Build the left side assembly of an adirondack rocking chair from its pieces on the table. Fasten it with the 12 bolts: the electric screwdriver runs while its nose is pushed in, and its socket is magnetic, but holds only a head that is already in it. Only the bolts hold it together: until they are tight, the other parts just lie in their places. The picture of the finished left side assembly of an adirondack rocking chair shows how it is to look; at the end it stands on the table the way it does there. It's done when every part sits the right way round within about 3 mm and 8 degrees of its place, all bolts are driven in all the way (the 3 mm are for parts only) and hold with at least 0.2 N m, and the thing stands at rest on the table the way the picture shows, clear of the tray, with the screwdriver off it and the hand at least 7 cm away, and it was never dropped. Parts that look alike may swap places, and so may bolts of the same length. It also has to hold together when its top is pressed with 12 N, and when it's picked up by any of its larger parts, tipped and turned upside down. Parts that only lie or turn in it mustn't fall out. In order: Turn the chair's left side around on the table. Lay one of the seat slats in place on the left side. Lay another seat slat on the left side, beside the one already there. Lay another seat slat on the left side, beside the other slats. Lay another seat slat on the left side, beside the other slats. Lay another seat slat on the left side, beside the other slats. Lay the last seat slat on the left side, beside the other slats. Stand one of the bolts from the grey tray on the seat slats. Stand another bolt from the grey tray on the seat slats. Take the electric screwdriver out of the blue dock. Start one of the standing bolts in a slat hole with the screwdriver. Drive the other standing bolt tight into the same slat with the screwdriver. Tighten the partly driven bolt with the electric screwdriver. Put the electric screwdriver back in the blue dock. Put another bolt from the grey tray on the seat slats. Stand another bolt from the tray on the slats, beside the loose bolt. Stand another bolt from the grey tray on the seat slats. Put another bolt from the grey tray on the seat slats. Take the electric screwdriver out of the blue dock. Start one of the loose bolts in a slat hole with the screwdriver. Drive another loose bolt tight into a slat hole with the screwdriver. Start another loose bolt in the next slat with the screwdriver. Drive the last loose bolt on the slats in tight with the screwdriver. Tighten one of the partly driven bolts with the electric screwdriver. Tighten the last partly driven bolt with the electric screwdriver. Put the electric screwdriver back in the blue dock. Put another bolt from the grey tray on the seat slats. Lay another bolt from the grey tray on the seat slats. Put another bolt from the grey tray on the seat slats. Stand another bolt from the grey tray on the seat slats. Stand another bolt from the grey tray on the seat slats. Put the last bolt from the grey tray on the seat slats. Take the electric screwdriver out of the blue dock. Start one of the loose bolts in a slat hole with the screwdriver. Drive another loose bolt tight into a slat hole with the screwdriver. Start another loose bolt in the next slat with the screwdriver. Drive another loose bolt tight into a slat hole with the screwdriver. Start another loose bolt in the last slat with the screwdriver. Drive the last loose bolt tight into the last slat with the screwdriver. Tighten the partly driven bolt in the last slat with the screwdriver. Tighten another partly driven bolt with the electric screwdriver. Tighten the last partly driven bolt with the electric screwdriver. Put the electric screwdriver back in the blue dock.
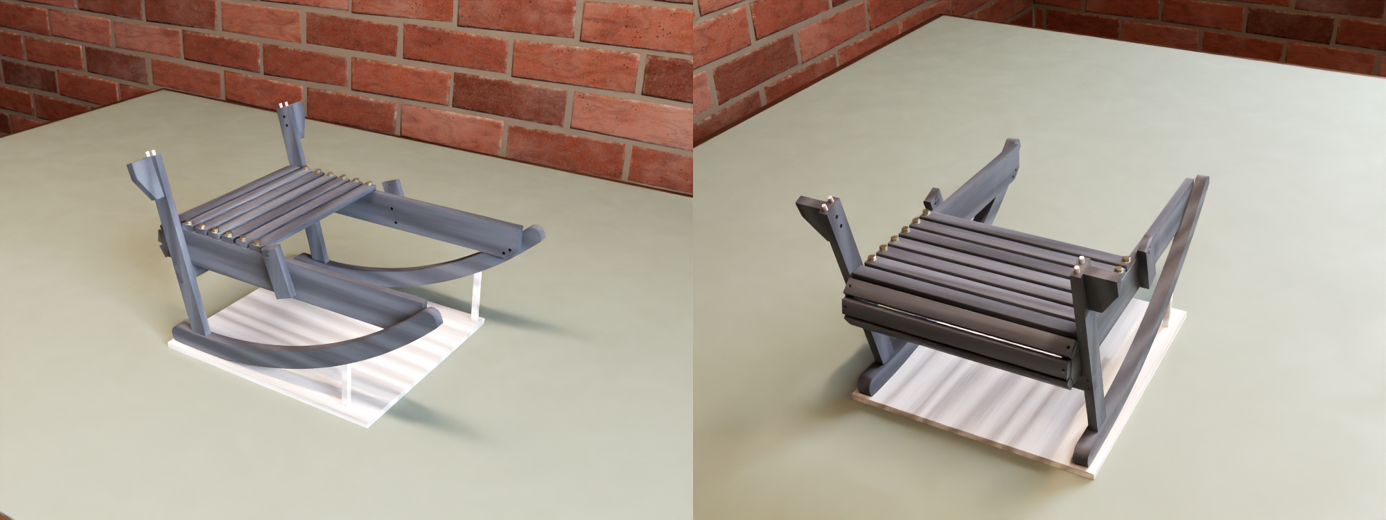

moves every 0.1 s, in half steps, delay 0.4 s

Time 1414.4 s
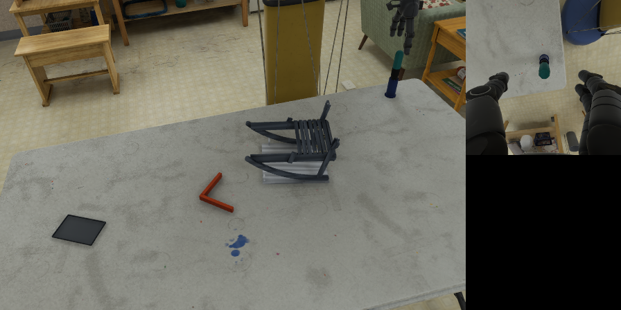C542 R653693630501600499502501600145t500415679i515582680m485582680e568565582

hold
hold
hold
hold
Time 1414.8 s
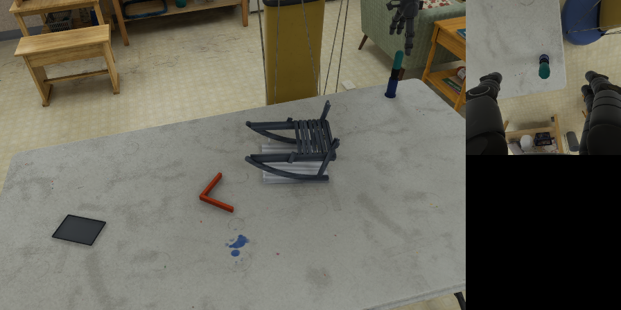C542 R653693630501600499502501600152t500408676i515590678m485590678e567565582

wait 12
R502500504t500507500i500493500m500494500
R503508503t500513500i500487500m500487500
R503520503501498501500t500512500i500488500m500488500e506512503
R504536504t500510500i500488500m500489500
R507548504t500507500i500488500m500489500
R507560501500500503500t500506500i500488500m500489500
R503572503500498503500t500506500i500488500m500489500
